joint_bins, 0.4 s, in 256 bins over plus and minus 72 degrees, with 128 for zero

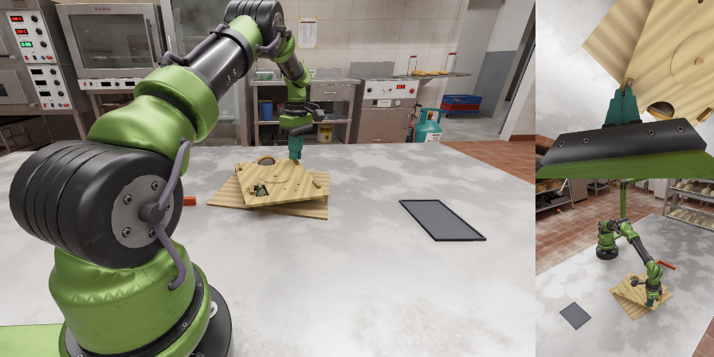R joints 26 58 7 52 -30 83 -87, 532 -225 57, 0 0 -100, -68 74 0, 5. Camera -174 -122 314, 90 -2 -43, -3 -100 -1

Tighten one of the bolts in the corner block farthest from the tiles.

128 128 128 130 128 126 129 1
